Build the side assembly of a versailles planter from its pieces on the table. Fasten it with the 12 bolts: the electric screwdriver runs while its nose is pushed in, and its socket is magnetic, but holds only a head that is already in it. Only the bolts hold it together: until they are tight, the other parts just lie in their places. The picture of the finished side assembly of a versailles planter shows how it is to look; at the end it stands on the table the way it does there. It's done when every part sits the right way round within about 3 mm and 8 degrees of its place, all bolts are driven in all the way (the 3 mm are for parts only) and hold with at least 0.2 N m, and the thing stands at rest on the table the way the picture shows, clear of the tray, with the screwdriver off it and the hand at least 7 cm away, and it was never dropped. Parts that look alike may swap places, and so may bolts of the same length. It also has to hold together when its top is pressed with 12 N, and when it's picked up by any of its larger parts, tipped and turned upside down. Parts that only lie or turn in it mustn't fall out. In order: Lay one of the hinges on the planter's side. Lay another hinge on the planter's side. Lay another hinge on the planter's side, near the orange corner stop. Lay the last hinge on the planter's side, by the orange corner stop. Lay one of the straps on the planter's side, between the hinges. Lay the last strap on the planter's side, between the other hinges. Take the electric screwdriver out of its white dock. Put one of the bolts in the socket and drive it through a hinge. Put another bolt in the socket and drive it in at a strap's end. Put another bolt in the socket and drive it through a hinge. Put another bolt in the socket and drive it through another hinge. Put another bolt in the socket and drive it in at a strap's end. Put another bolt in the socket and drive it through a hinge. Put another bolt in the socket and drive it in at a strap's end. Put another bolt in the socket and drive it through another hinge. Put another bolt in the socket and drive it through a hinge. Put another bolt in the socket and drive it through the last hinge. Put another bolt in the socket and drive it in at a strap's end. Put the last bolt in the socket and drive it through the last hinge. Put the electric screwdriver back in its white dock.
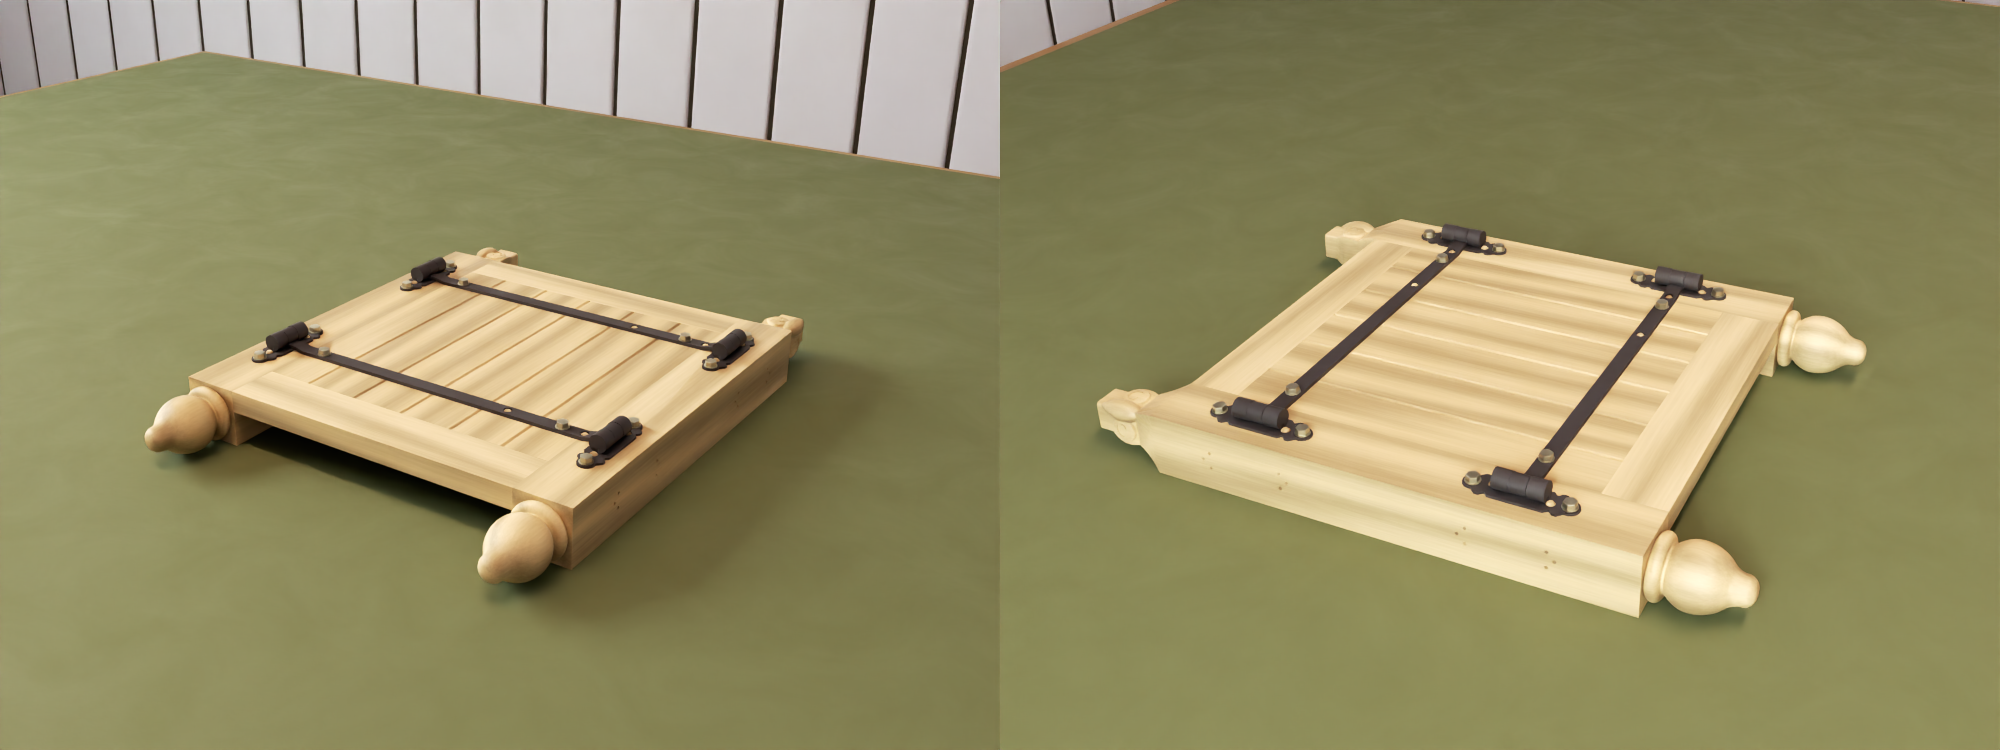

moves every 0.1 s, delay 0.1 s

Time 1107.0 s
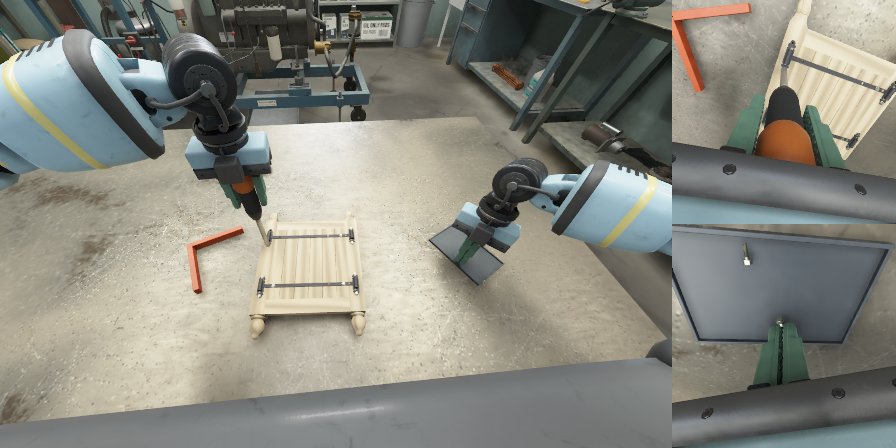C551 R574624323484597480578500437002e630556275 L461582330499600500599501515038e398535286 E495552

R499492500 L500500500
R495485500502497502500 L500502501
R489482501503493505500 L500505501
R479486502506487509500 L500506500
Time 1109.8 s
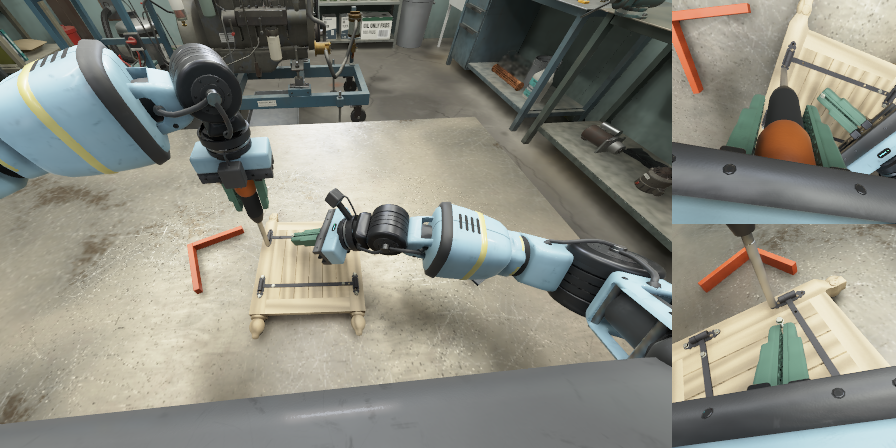C551 R476612329415547523526500597002e597581291 L461585330499600500599501515038e399536286 E495552

R487511504
R494509502
R499507501
R500504501
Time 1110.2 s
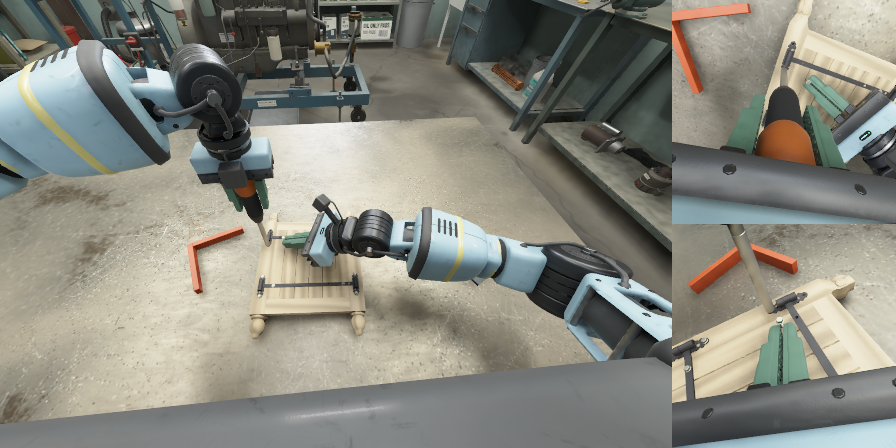C551 R472617330415547523526500596002e591584291 L461585330499600500599501515038e399536286 E495552

R500503501
hold
hold
hold
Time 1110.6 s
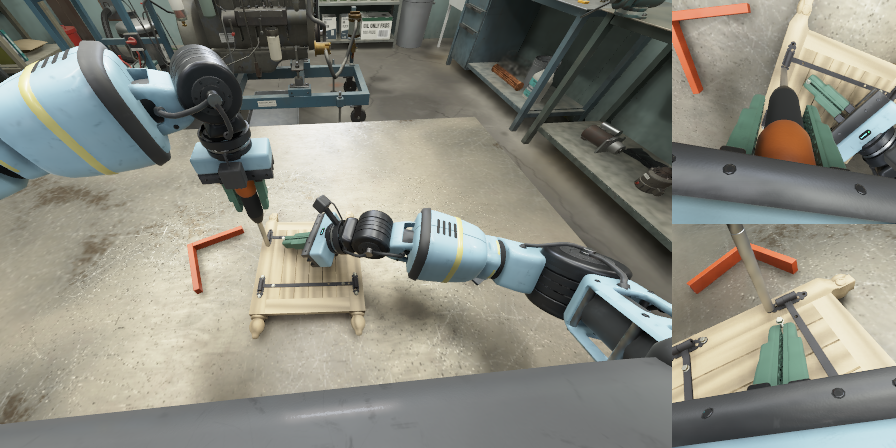C551 R472617330415547523526500597002e590584291 L461585330499600500599501515038e398537287 E495552

hold
hold
hold
hold
